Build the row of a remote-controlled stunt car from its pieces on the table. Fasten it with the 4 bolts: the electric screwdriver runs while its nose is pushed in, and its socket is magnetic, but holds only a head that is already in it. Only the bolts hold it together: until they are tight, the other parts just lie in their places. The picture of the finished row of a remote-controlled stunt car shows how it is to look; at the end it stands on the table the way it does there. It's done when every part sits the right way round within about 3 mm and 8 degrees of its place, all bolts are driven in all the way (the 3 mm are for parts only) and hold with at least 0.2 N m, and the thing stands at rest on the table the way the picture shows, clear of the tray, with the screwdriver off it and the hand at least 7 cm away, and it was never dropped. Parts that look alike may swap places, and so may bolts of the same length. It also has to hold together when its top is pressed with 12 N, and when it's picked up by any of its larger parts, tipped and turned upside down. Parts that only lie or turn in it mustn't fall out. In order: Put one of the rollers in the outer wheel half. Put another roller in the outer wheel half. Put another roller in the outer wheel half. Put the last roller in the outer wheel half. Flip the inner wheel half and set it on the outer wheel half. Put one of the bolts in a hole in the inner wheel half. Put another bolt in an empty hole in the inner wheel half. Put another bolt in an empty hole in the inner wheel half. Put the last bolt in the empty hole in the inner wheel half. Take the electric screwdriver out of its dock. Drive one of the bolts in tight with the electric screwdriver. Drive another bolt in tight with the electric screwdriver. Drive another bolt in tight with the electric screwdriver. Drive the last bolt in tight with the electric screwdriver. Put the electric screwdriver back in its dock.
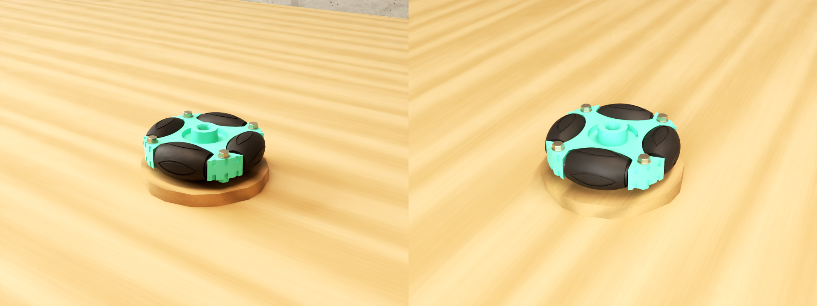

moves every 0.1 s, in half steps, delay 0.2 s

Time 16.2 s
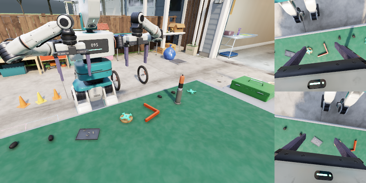C529 R418571425500600500585500552128e351537417 L497567475500600499585501553128e535530533

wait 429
B502500501
R503500499 L501500503 B511500505
R510500499500498500500 L506500506500498500500 B526500513
R520502499500494500500 L512502510500494500500 B540501520
R523504498502494501500 L514504514502494501500 B547501523
R516502501 L509502511 B545501521
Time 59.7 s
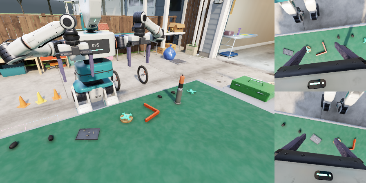C529 R426571420500600500583500555128e357537411 L503567472500600499583501556128e538530531

R503500502 B535500517
R490498500498502499500 L494498495500502500500 B518500509
R482498501498504499500 L490498490498504499500
R479496501498504499500 L489496489498504499500
R486498499500504500500 L491498488500504500500
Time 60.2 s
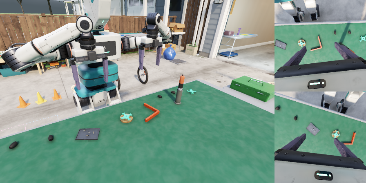C529 R445572406499600500579500561128e379537391 L518568464499600500579501562128e550530525

R492502497
L501502496
hold
hold
hold
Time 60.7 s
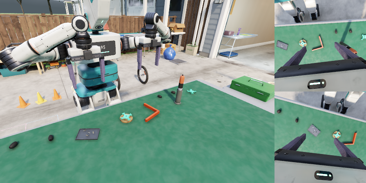C529 R441571406499600500581500559128e376537392 L516567462499600499580501560128e549530523

hold
hold
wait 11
R494506498 L503508502
R479520491e468500503 L513524513e505502526
R463538482e439496506 L524546524500498500500e509500550
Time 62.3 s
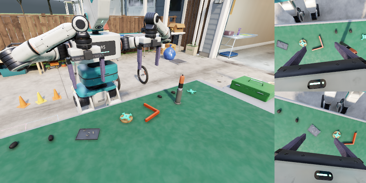C529 R441572406499600500581500559128e375538391 L517568462499600499580501560128e549530523

R445552473500504500500e415494512 L534566534500496500500e511508567
R434564467498506499467e404502519 L539580541498494499467
R429570465498506499500 L543586543498492499500
R427572464500506500460 L543588543498490499460
R427572464500506500460 L544588544500492500460
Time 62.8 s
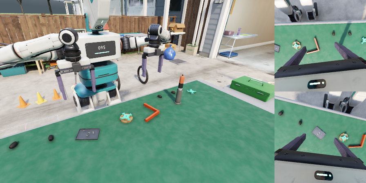C529 R426587398500600500583500556128e353539395 L526587472500600499577501563128e552536541

R426570465500506500460 L544588544501492498460
R427570466497506500460 L545588543500492497460
R429572465497508500460 L544588541498492499460e489522560
R429572465500508500460 L542588540498490499460
R431570465500506500473 L537584537498492499500
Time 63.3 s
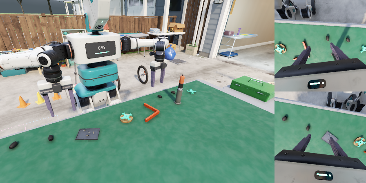C529 R407605390500600499585500552074e335546403 L537609482501600498573501569088e551545555

R440560469497506500500 L530572530500494497465
R450548476 L520556520
R462536483498502499500 L509542507498498499500
R476526489 L502528501
R489512494 L500514500
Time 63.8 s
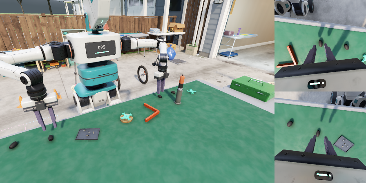C529 R391622382501600499588500548036e323548414 L545629490502600498569500573036e548549565

hold
hold
hold
hold
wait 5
L500508500
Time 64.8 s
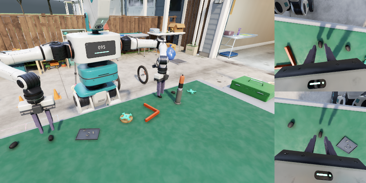C529 R389624381501600498588500547036e321548415 L545632490502600497568501573036e548550565

L499516502
L498520503
L499518502
L499514502
L499512502
hold
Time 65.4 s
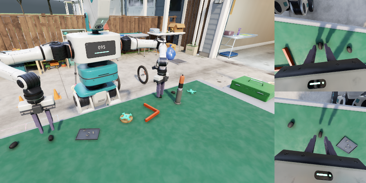C529 R389624381501600498588500547036e321548415 L545636491502600497568500573036e548551565

hold
L501500498500500500495
hold
L500500500
L500500500500500500495
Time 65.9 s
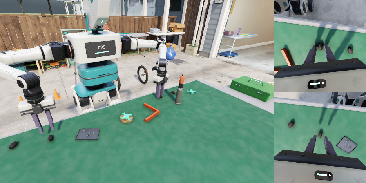C529 R389624381501600498588500547036e321548415 L545637491502600497568501573036e549551565

hold
L500500500500500500495
hold
L500500500500500500495
hold
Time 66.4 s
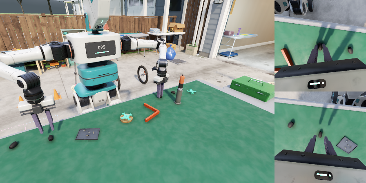C529 R389624381501600498588500547036e321548415 L545637491502600497568501573021e549551565

L500500500500500500495
hold
L500500500500500500504
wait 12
L500490500
L500468500500498500500
L489450489502496501500
L467444467502492504500
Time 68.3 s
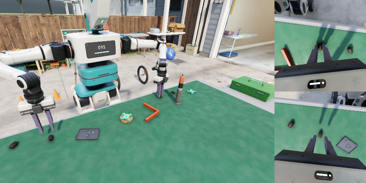C529 R389624381501600498588500547036e321548415 L545635491502600497568501573021e548551566

L448452447501486506500e518488441
L433466436502482507500
L427480431502480507500
L425492427501478508500
L426498425501478508500
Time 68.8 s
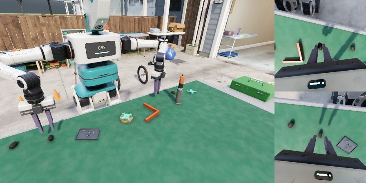C529 R389624381501600498588500547036e321549415 L534623480499600499560502580020e552549554

L426498425502480507500
L424498426502480507500
L424498426501480508500e482500405
L425498424501480508500
L425498424502480507500
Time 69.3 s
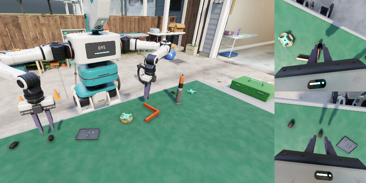C529 R389624381501600498588500547036e321548415 L511622458492600501541502591021e551550521

L425502424504480508500
L426506425504480508500
L433514436502482507500
L449520448500488503500
L469526466499492502500
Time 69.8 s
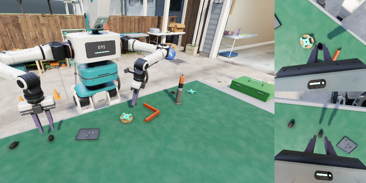C529 R389624381501600498588500547036e321548415 L491623437484599504523500597021e540553497

L485530483
L495526496
L500520500
L502514501
hold
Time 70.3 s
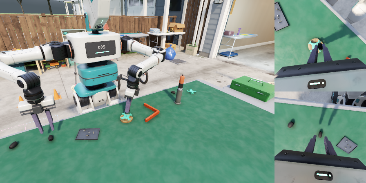C529 R389624381501600498588500547036e321548415 L484629431483598503517500598021e536556492

L500500500
hold
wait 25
L500504500
L500506500
L500506500
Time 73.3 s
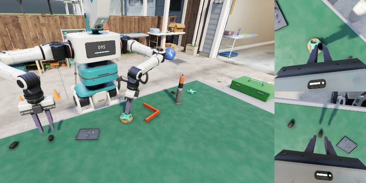C529 R389624381501600498588500547036e321548415 L485631431483598503518500598020e536557492

L500506500
L500506500
L502504501
L502504501498500496500
L502504501497500490500
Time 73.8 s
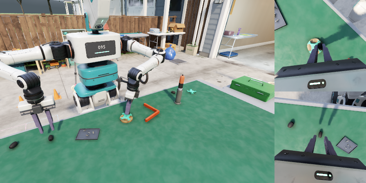C529 R389624381501600498588500547036e321548415 L485632431483598503518500598020e536558492

L500502500498500486500
L500502500498500483500
L498502499498500483500
L500502500497500488500e491484485
L500502500499502492500
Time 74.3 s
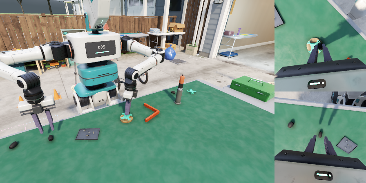C529 R389624381501600498588500547036e321548415 L485633431494600501518500598020e534556489

L499502502
hold
hold
hold
hold
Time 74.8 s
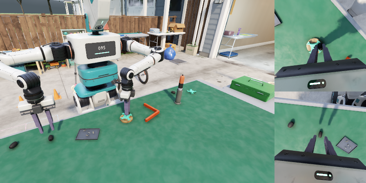C529 R389624381501600498588500547036e321549416 L485634431499600500518500598020e533554488

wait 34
L500500500498500499514
L500500500498500499508
hold
hold
hold
hold
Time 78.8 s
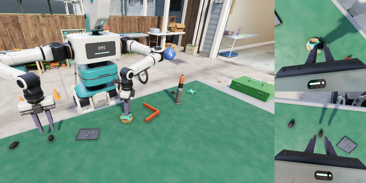C529 R389624381501600498588500547036e321549416 L485634431500600499518501598035e533554488

L500492500
L501472498
L511456506
L535456530502500501500
L559464551502502501500
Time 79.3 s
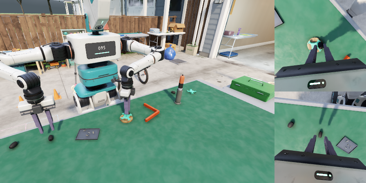C529 R389624381501600498588500547036e321549416 L485630431500600499518501598028e533552488

L571476562502504501500
L574486568502504501504
L576494572502504501500
L576500572503504502503
L575502570503504502500
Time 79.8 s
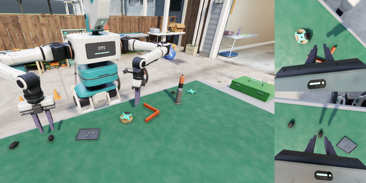C529 R389624381501600498588500547036e321549416 L502622447499600499521501598028e545548505

L576502569502504501500
L579504568502506501500e515494592
L581506565502506501503
L581506562502504501500
L581504562502504501505
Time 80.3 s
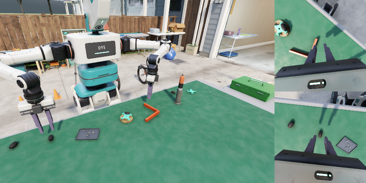C529 R389624381501600498588500547036e321548415 L526623467496600500526501597031e553548538

L579500564502504501500
L578498566502504501500
L578500566502504501500
L580502567502504501500
L581502565503504500500
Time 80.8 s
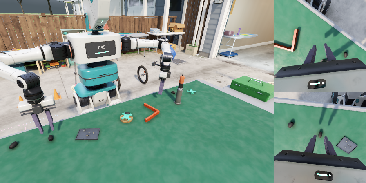C529 R389624381501600498588500547036e321549415 L546623484494600501529501596036e551548556

L581504562503504500500
L578510563502504501500
L572514561502504501500
L559516551
L542520537
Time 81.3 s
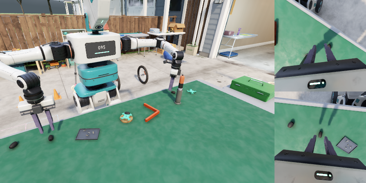C529 R389624381501600498588500547036e321549415 L568625502493600502533501594036e547549569

L522526520
L508526509
L502514501
hold
L500500500
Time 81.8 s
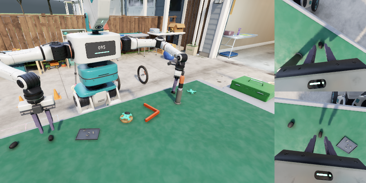C529 R389624381501600498588500547036e321549415 L576631509493600502534500594036e546549572

L500500500500502500500
hold
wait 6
L500502500
L500512500
L500520500
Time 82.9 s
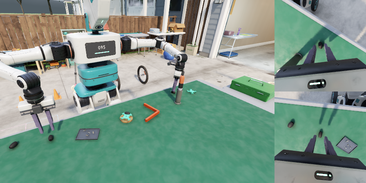C529 R389624381501600498588500547036e321549415 L576631509493600502535500594036e546549572

L500520500
L502518501
L502514501498500499500
L500510500
hold
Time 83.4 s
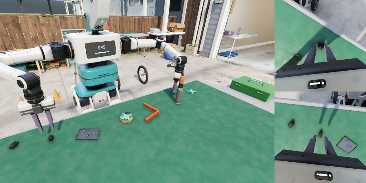C529 R389624381501600498588500547036e321549415 L576635509493600503535500594036e546550571

hold
L500500500500500500495
hold
hold
hold
L500500500500500500495
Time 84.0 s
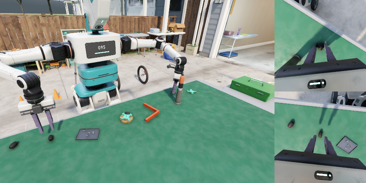C529 R389624381501600498588500547036e321549415 L576637509493600502535500594035e546550571

hold
L500500500500500500495
hold
L500500500500500500495
hold
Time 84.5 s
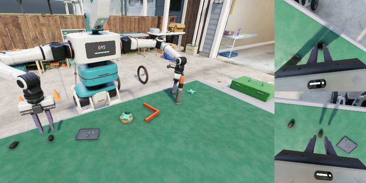C529 R389624381501600498588500547036e321549415 L576637509493600502535500594021e546550571

L500500500500500500495
hold
L500500500500500500504
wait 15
L500498500
L500482500
L500460497
L479448484
L453446463502498501500e503486492
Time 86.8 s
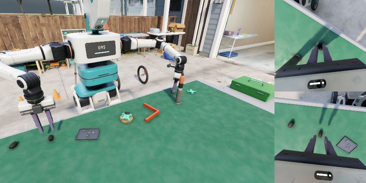C529 R389624381501600498588500547036e321549415 L576633509493600502535501594020e546550572

L431460449500496503500
L421476442500496503500
L416488442502496504500
L414492441499496504500e515496461
Re500508500 L413496440499496504500
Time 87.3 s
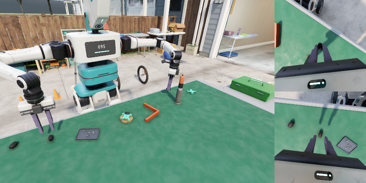C529 R389624381501600498588500547036e321547415 L560623497493600502532500595020e547548569

L413498440500496503500e516498444
Re500504500 L415500437500496503500
L419498432499496504500e513494424
Re501506498 L420500430499496504500
L424498426500496503500e505496412
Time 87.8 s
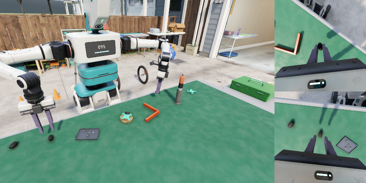C529 R389624381501600498588500547036e321548415 L536623480490599503528500596020e552548554

Re500504500 L425500427500496503500
L426498422498496503500e493496408
Re500510500 L426500425499496504500
L430494421499496502500e479494406
L433496420500496503500
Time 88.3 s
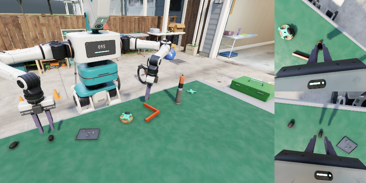C529 R389624381501600498588500547036e321548415 L515622459487599503524500597020e552549529

L432494417499496504500
L434502419498496503500
L438504417499496502500
L440506418499496502500
L440510423499496502500
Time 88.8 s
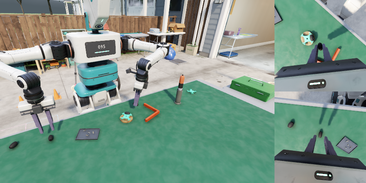C529 R389624381501600498588500547036e321548415 L496622437485599503521500598020e543549503

L452516435
L464522449
L479526468
L493528487
L500526497
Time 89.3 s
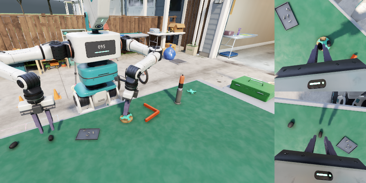C529 R389624381501600498588500547036e321548415 L482627418484599503519500598020e527553483

L500520500
hold
L500502500
hold
hold
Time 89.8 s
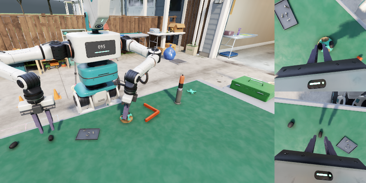C529 R389624381501600498588500547036e321548415 L482631418484599503519500598020e527555482

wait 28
L500504500500498503500
L500506500
L502506501
L502506501
L503506500
L503504500
